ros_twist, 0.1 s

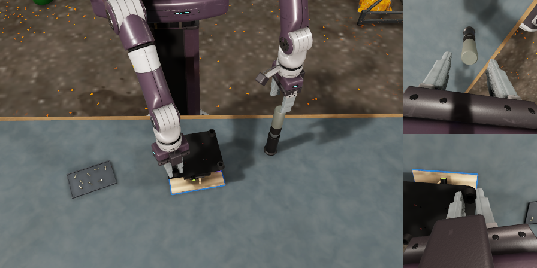R 561 41 132, 10 4 -99, 41 -91 0, 22. L 413 358 269, -1 0 -100, -95 -30 1, 60. Base. Camera 1145 117 1101, -59 1 -81, 2 100 -1

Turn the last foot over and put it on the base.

right_twist: {linear: {x: 0.000, y: -0.001, z: -0.006}, angular: {x: 0.00, y: 0.00, z: 0.00}}
right_gripper: {position: 0.020}
left_twist: {linear: {x: 0.000, y: 0.000, z: 0.000}, angular: {x: 0.00, y: 0.00, z: 0.00}}
left_gripper: {position: 0.060}
cmd_vel: {linear: {x: 0.000, y: 0.000}, angular: {z: 0.00}}
